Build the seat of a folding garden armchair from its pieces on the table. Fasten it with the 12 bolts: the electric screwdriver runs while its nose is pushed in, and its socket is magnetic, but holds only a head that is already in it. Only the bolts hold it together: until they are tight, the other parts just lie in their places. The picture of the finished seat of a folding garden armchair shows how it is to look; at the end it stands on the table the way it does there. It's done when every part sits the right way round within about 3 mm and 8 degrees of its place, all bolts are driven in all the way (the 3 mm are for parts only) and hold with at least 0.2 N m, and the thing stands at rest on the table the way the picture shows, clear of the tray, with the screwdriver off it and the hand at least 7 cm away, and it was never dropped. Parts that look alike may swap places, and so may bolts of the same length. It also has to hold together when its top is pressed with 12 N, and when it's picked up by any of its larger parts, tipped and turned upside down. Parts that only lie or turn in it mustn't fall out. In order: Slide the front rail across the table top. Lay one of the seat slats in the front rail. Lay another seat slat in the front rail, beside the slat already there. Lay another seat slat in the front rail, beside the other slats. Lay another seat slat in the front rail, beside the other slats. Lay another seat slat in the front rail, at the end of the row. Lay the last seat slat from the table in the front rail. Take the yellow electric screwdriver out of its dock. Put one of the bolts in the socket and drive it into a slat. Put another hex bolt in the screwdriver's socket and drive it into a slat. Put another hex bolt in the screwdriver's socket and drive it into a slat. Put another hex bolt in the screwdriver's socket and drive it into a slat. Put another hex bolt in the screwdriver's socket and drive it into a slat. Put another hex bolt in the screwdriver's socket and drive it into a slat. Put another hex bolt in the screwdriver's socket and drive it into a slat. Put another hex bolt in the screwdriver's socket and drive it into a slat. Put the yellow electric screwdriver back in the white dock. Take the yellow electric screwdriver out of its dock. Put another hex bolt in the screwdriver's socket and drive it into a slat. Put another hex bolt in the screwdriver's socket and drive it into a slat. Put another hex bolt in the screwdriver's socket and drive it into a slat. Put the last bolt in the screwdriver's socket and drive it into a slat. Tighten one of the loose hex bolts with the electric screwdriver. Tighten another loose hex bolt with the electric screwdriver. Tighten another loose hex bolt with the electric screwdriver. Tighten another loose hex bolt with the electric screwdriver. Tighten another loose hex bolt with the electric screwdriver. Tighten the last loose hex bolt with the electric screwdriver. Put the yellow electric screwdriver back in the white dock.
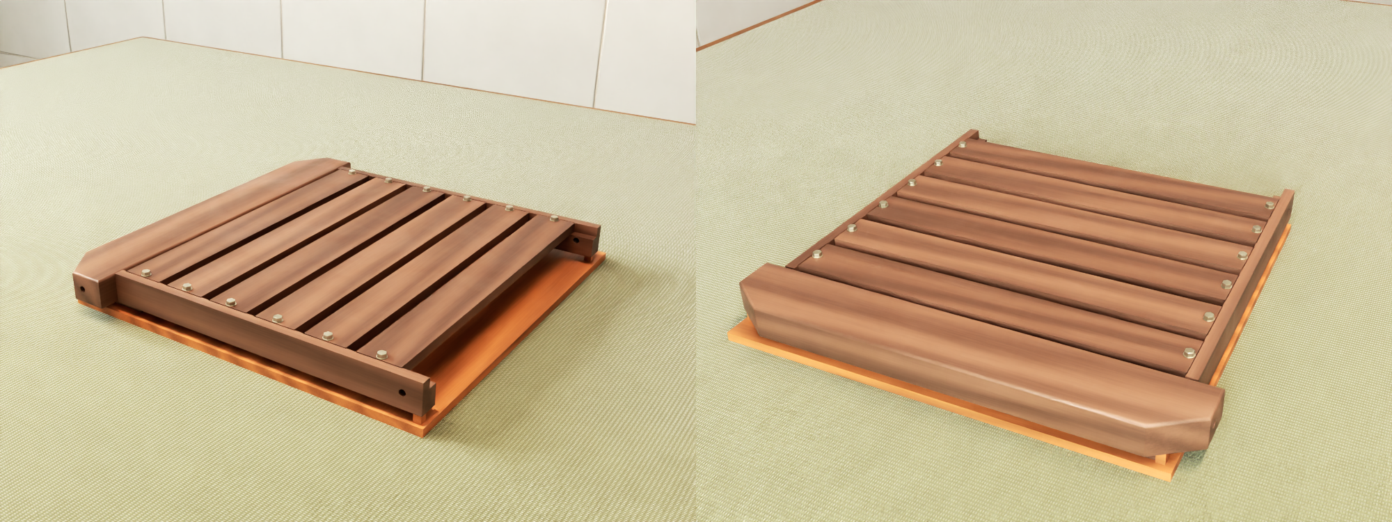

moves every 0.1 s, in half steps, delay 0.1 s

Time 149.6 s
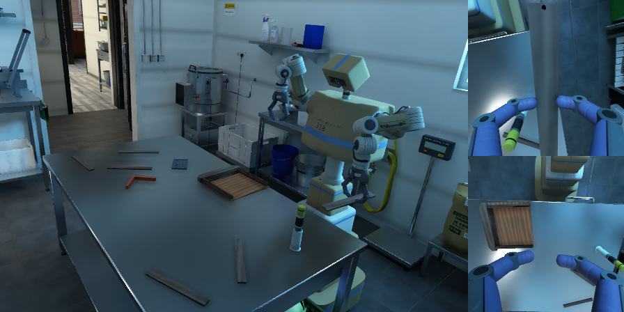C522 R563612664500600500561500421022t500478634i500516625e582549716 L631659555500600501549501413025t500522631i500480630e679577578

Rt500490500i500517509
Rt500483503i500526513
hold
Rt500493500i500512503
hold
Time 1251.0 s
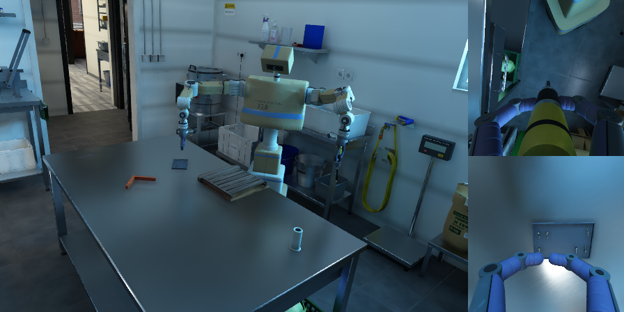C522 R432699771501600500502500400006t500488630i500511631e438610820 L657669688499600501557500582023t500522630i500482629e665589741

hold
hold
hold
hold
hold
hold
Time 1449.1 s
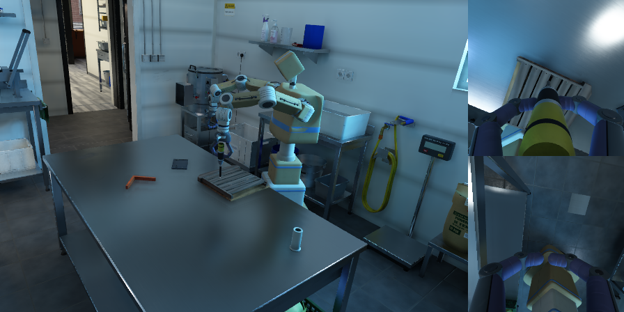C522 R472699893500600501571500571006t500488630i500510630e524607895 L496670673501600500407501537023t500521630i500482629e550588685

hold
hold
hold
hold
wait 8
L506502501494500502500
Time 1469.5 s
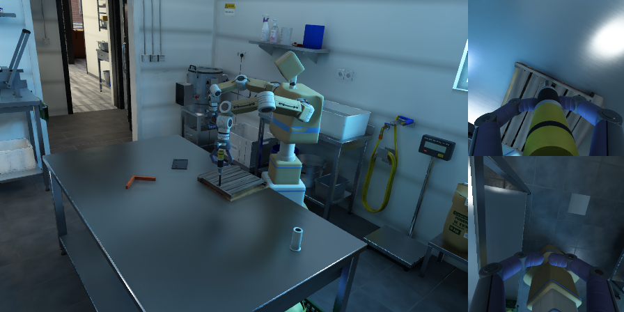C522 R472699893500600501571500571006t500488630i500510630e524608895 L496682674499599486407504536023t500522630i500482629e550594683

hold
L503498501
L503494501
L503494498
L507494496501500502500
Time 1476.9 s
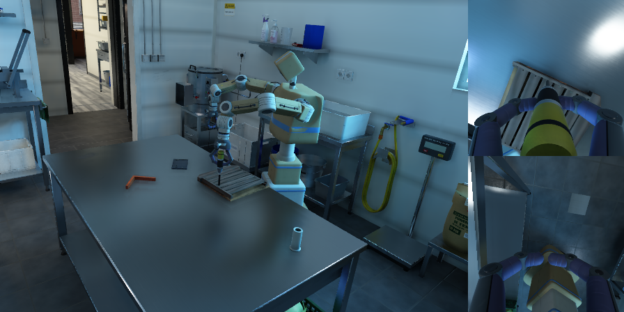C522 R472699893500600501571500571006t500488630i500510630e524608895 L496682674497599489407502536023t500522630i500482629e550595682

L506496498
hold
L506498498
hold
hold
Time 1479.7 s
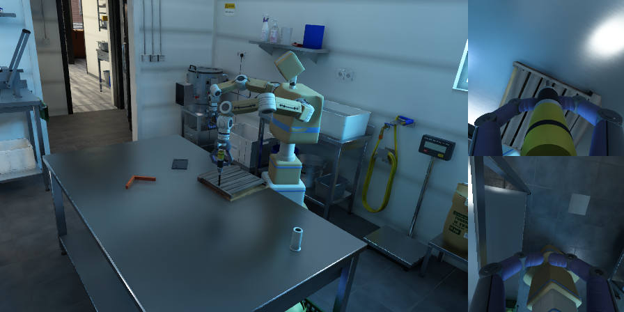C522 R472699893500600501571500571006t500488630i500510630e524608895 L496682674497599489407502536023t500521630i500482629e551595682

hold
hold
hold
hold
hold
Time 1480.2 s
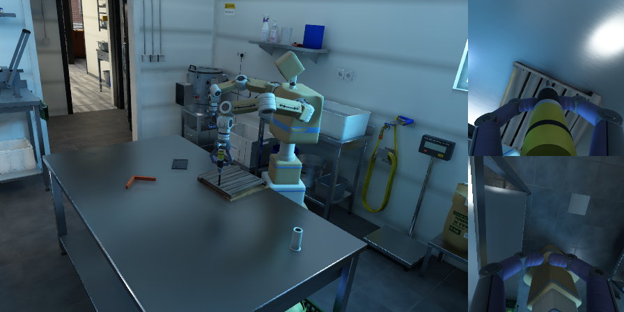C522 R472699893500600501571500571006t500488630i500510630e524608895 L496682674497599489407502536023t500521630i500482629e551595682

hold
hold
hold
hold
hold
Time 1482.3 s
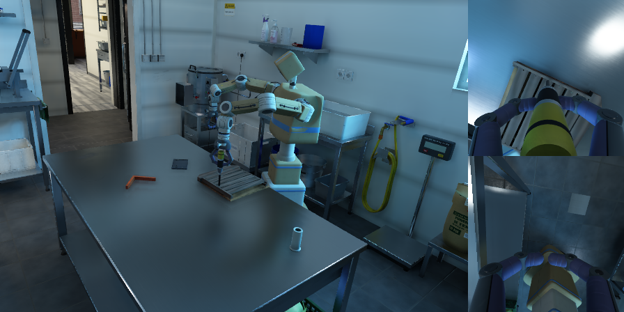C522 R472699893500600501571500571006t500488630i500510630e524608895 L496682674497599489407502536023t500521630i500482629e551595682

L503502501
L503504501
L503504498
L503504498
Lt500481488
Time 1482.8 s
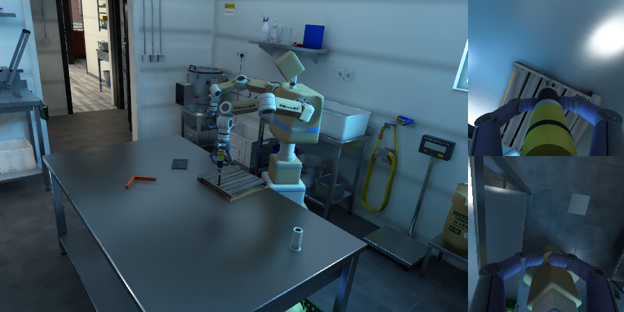C522 R472699893500600501571500571006t500488630i500510630e524608895 L496682674497599489407502536023t500521630i500482629e550595682

L503504501
hold
L504504500
L504504500
hold
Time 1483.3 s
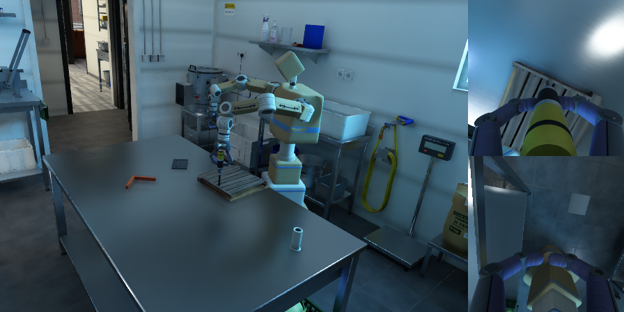C522 R472699893500600501571500571006t500488630i500510630e524608895 L496683674497599489407502536023t500521630i500482629e550596682

L503506501
hold
L503504498
hold
L504504500
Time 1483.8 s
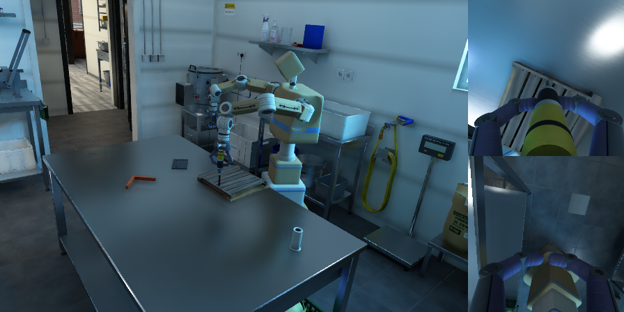C522 R472699893500600501571500571006t500488630i500510630e524608895 L496683674497599489407502536023t500521630i500482629e550596682

L504506500
hold
hold
hold
hold
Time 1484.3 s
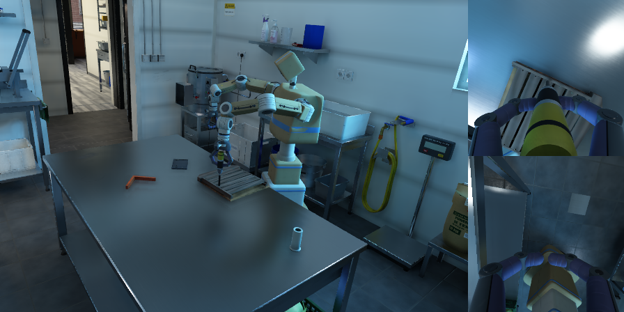C522 R472699893500600501571500571006t500488630i500510630e524608895 L496683674497599489407502536023t500521630i500482629e550596682

hold
L504506500
hold
hold
hold
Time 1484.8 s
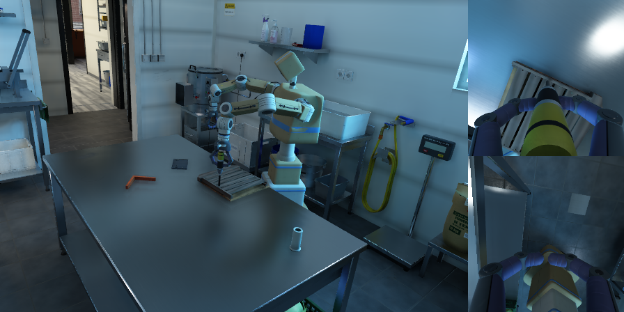C522 R472699893500600501571500571006t500488630i500510630e524608895 L496683674497599489407502536023t500521630i500482629e550596682

L503506498
hold
hold
hold
L504506500
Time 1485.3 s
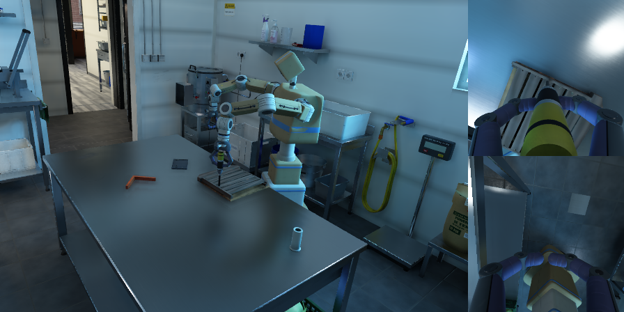C522 R472699893500600501571500571006t500488630i500510630e524608895 L496684674497599489407502536023t500521630i500482629e550596682

hold
hold
hold
L504506500
hold
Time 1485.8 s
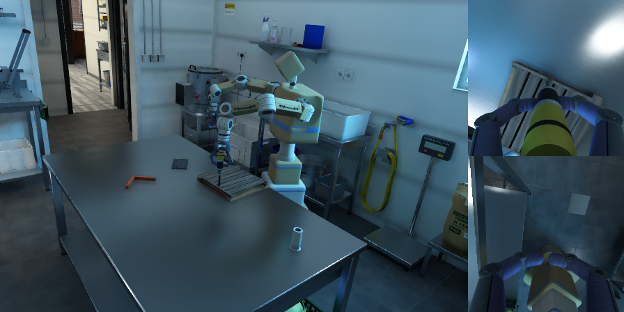C522 R472699893500600501571500571006t500488630i500510630e524608895 L496684674497599489407502536023t500521630i500482629e550596682

hold
hold
L504506500
hold
hold
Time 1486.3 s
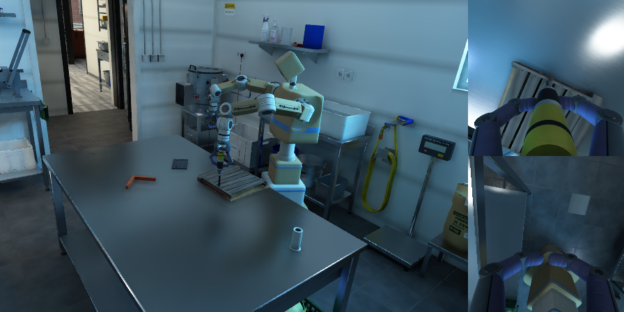C522 R472699893500600501571500571006t500488630i500510630e524608895 L496684674497599489407502536023t500521630i500482629e550596682

L503506498
hold
L504506500
hold
L504506500
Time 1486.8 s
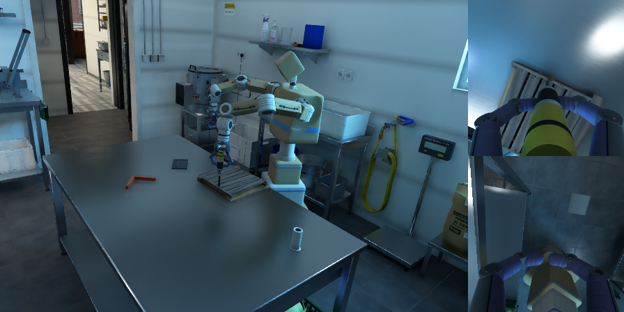C522 R472699893500600501571500571006t500488630i500510630e524608895 L496684674497599489407502536023t500521630i500482629e550596682

hold
hold
hold
hold
hold
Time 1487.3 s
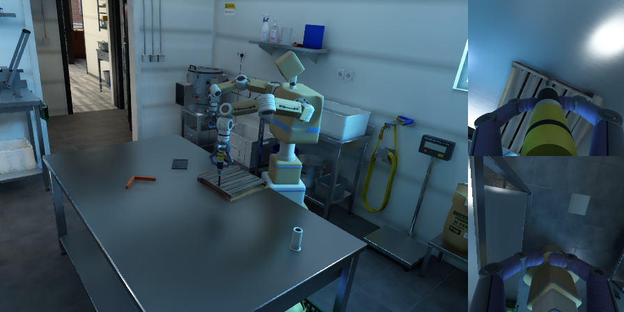C522 R472699893500600501571500571006t500488630i500510630e524608895 L496684674497599489407502536023t500522630i500482629e550597682

hold
Le493554493
hold
Lt500480487i500528482
hold
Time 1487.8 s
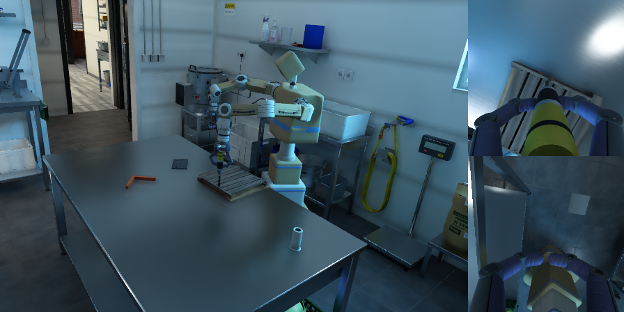C522 R472699893500600501571500571006t500488630i500510630e524608895 L496684674497599489407502536023t500522630i500482629e550602680

hold
hold
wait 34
L504504500500496500500
L504502500500492500500
L504498500500490500500
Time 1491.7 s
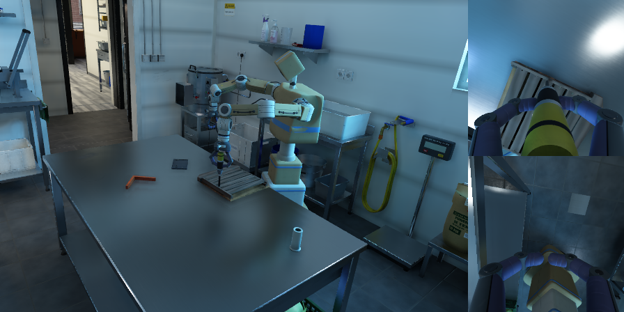C522 R472699893500600501571500571006t500488630i500510630e524608895 L496684674497599489407502536023t500522630i500482629e550603680

L504498500501492502500e495494508
L504498500
L504498500500502500500
L504498500500500500500e495496510
L504496500500494500500
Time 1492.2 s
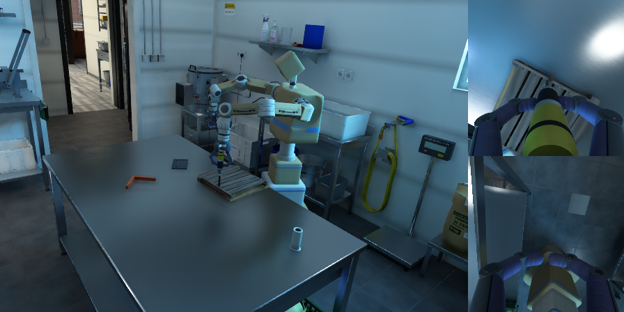C522 R472699893500600501571500571006t500488630i500510630e524607895 L496684674498599489405501531023t500522630i500482629e550601680

L504494500
L503494498500504500500
L504490500
L505488504501500502500e495488508
L504484507
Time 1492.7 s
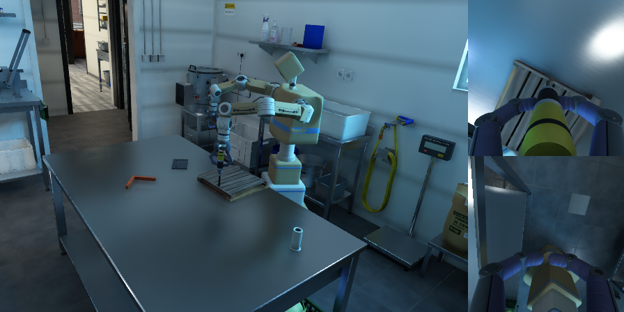C522 R472699893500600501571500571006t500488630i500510630e524608895 L496683674498599489405502531023t500522630i500482630e550600681

L505486508
L506492506500498500500
L505494504
hold
hold
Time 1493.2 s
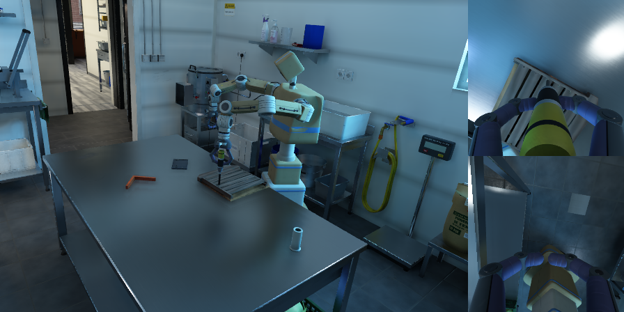C522 R472699893500600501571500571006t500488630i500510630e524608895 L496681675498599489404501530023t500521630i500482630e551597681

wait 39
Li500528480
hold
hold
hold
hold
hold
hold
hold
hold
hold
hold
hold
hold
hold
hold
hold
hold
hold
hold
hold
hold
hold
hold
hold
hold
hold
hold
hold
hold
hold
hold
L504488502
L504468502e495480515
L504450517500496500500
L505446544500490500500e490458530
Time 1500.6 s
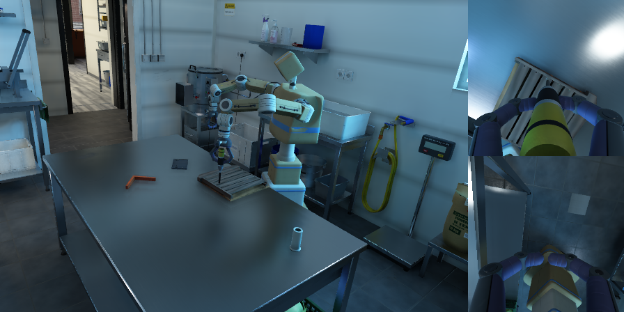C522 R472699893500600501571500571006t500488630i500510630e524608895 L496678676498599489404501529023t500521630i500482630e551596681

L504458573500482500500e487460539
L506474591500478500500e481468548
L507490600500476500500
L504492604500476500500e475484558
L507494604502474499500
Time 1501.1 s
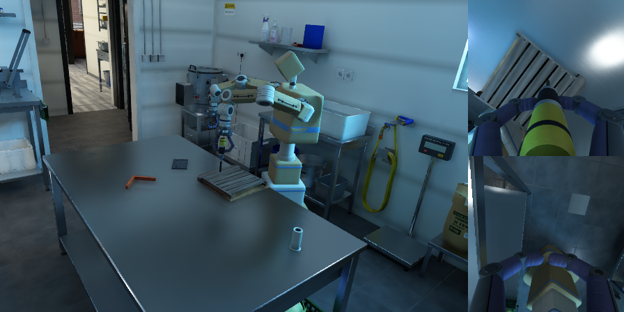C522 R472699893500600501571500571006t500488630i500510630e524608895 L497671697499599488401501512023t500521630i500482630e549587689

L507492607502474499500e474486571
L505494608502474499500
L502494608500476500500e476498582
L503494605500476500500e481498586
L504492599500476500500
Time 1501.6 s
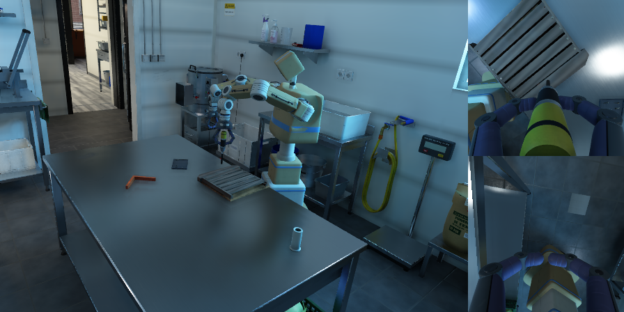C522 R472699894500600501571500571006t500488630i500510630e524607895 L498670725502599488401501489023t500521630i500482630e543584707

L505492587503480501500e492502576
L505494563503486501500
L503494538500490500500
L502496515
L504498502
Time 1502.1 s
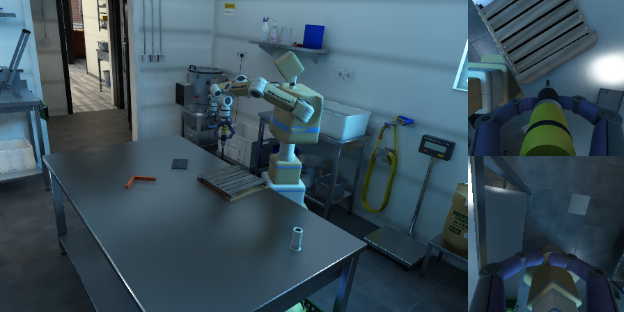C522 R472699894499600501571500571006t500488630i500510630e524608895 L498669743504599489403501475023t500521630i500482630e541584723

L503496498501500502500
hold
hold
hold
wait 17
B499502500
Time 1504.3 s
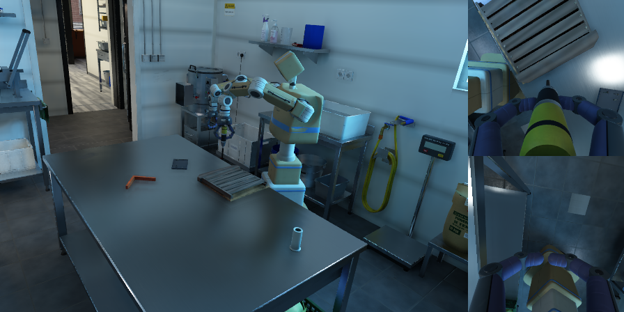C522 R472699894500600501571500571006t500488630i500510630e524608895 L498669743504599489403501475023t500521630i500482630e541584724

B496506500
B493510499
B491515499
B488520499
B484524499
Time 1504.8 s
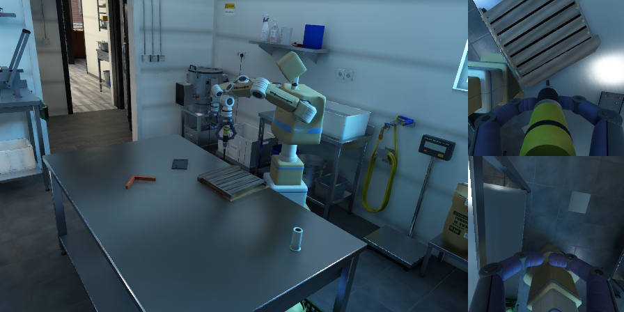C522 R476699889500600500571500571006t500488630i500510630e527607892 L501669739504599489403501475023t500521630i500482630e544584720

B481528499
B479533499
B476538498
B474541498
B472544498
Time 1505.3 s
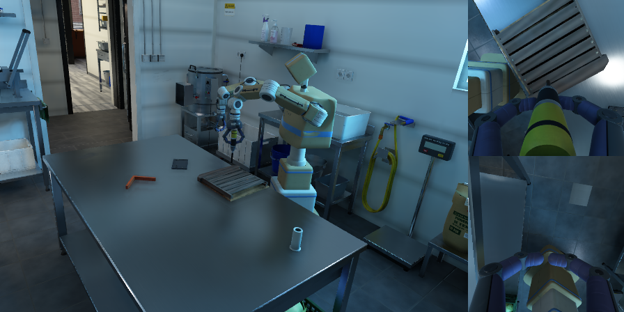C522 R490699875500600501571500570006t500488630i500510630e540607878 L514669724504599489403501475023t500521630i500482630e556584706

B469548498
B468550498
B465554498
B463557498
B463558498
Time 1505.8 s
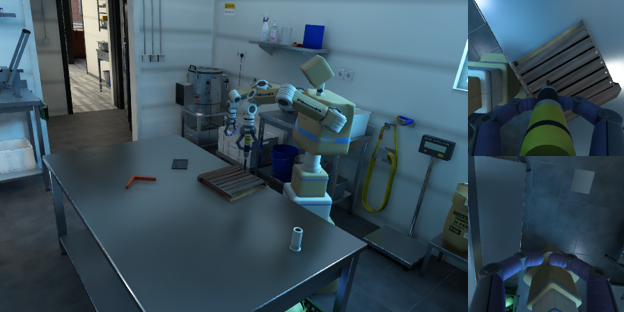C522 R510699852500600501572500570006t500488630i500510630e560608856 L534669702504599489403501476023t500521630i500482630e575584684

B461561497
B461562497
B459564497
B459564497
B459564497
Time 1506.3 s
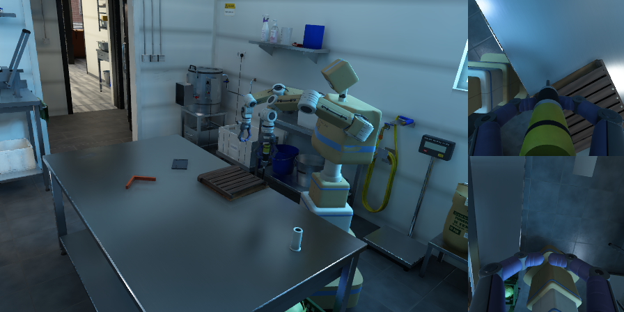C522 R536699824500600501572500569006t500488630i500510630e585608828 L558669673504599489403501477023t500521630i500482630e598584655

B458566498
B458566498
B459564497
B459565497
B459564497
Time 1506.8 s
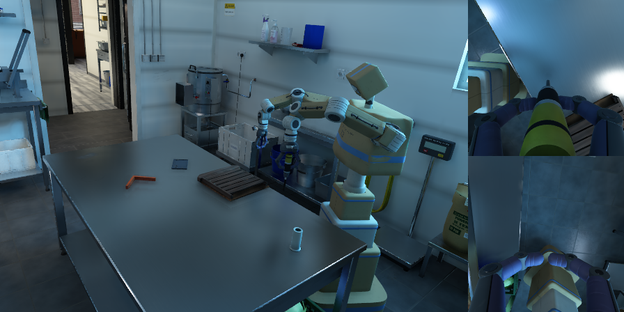C522 R560699797500600501573500568006t500488630i500510630e611608797 L580669646504599489402501478023t500521630i500482630e623584625

B460562497
B462559498
B463558498
B466554498
B466553497
